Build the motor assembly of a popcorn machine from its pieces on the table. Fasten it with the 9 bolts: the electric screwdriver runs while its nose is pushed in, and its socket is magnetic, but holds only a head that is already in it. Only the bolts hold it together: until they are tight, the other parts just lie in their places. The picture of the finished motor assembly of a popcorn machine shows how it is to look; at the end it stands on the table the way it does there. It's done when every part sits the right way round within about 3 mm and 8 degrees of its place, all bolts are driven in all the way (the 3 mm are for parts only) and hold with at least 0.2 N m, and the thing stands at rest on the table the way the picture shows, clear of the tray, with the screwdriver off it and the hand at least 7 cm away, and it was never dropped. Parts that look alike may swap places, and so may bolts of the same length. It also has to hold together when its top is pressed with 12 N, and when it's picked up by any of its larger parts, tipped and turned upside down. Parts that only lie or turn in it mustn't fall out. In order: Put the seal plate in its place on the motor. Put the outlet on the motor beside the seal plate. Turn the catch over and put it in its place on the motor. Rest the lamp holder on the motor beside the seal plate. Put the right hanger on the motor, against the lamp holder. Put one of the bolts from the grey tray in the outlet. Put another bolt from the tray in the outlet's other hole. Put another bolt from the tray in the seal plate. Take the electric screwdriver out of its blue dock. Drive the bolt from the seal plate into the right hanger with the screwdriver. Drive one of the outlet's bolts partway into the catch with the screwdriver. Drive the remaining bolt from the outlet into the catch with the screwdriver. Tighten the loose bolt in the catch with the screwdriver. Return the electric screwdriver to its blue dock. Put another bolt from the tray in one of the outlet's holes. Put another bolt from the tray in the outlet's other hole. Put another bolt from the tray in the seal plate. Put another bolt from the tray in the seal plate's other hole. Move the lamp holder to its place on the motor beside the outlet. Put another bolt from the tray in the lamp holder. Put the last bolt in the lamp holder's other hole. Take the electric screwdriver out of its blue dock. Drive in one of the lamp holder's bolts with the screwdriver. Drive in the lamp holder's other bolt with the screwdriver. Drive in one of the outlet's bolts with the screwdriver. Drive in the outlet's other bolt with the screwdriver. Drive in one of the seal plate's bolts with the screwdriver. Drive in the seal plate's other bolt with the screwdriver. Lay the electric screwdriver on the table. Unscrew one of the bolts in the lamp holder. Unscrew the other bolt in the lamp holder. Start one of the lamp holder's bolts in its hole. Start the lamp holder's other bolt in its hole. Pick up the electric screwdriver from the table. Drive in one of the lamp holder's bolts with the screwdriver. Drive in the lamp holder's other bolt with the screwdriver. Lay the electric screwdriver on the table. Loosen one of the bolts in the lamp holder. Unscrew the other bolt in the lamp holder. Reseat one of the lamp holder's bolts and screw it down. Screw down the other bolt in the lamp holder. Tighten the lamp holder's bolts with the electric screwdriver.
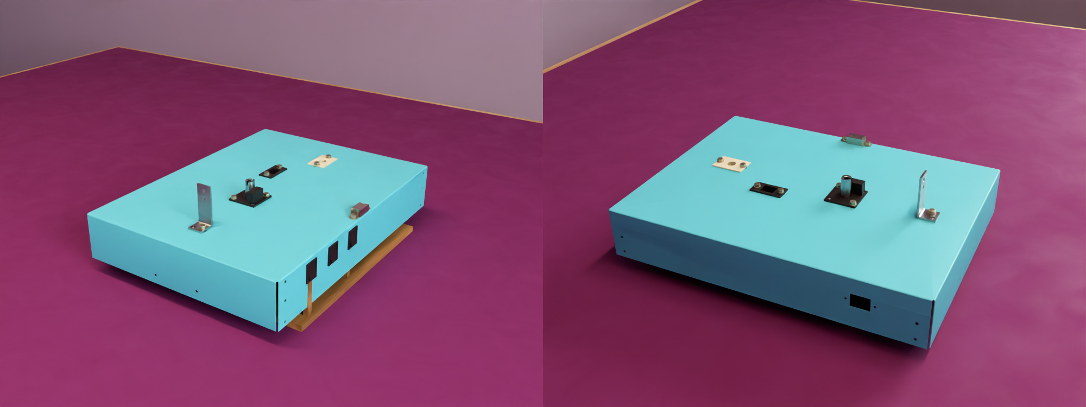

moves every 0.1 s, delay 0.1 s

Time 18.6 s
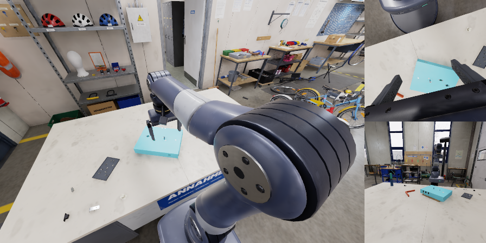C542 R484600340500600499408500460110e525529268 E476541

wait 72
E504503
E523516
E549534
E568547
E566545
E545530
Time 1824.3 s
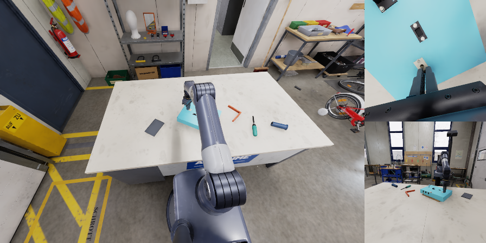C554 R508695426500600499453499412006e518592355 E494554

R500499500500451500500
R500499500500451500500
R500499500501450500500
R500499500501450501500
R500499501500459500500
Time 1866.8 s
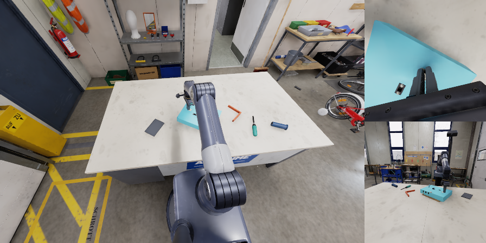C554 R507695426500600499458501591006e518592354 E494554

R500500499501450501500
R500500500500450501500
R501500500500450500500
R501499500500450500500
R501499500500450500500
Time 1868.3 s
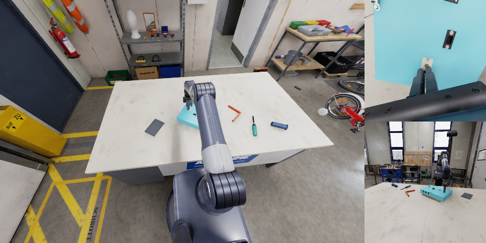C554 R508695426500600499515499401006e518592355 E494554

R500499500500466500500
R500499500501486500500
hold
hold
hold
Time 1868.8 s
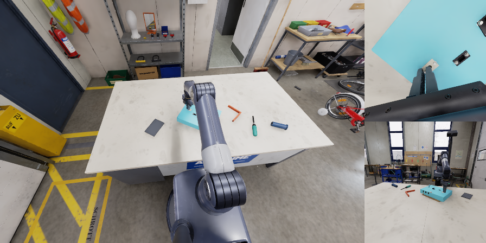C554 R507695426500600499561499421006e518592355 E494554

hold
hold
hold
R500499500500500500514
R500499500500500500505
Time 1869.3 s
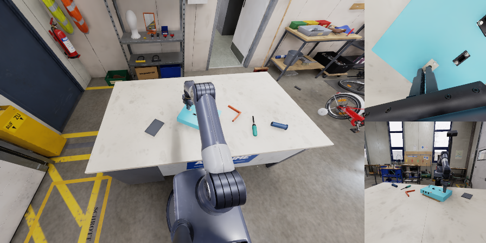C554 R507695426500600499561499421006e518592355 E494554

hold
R501500498
R501499498501510500500
R501499499501530500500
R501499500500544500500
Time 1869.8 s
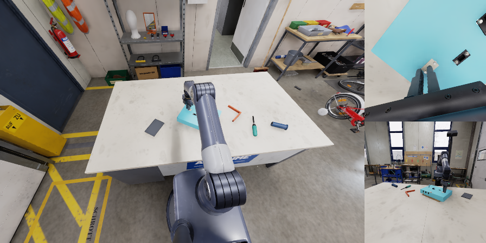C554 R507695426500600499556499417011e518592354 E494554

R500499499500549501500
R500499499500550501500
R501499499500549500500
R501500499500550500500
R500499499500549500500
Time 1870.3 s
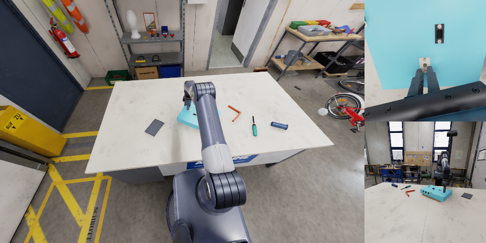C554 R508695426500600499469499405011e518592354 E494554

R500499499500550500500
R500499499500550500500
R501499499500550500500
R501499500500549500500
R501499500500549500500
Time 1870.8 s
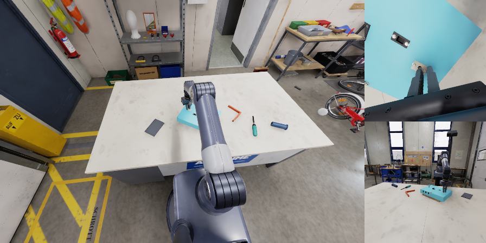C554 R507695426500600500405500470011e518591354 E494554

R500499499500549500500
R500499499500550500500
R500499499500550500500
R501499499501550500500
R501499499501549500500
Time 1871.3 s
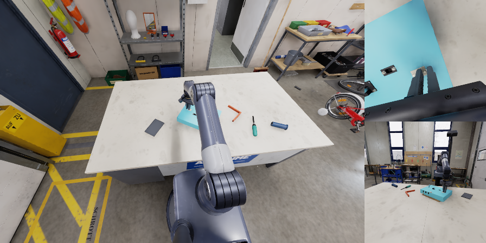C554 R507695426500600499426501567011e518592354 E494554

R500499499500549500500
R500499499500550500500
R500499500500549500500
R501499500500550500500
R501500499500541500500
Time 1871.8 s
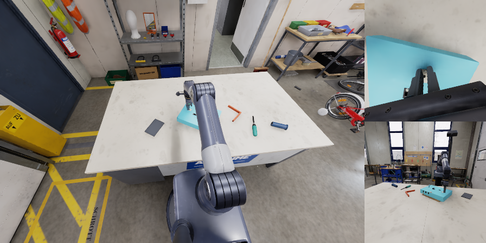C554 R507695426501600499512501599011e518592355 E494554

R501499498501520500500
R500499499
hold
hold
R501499499
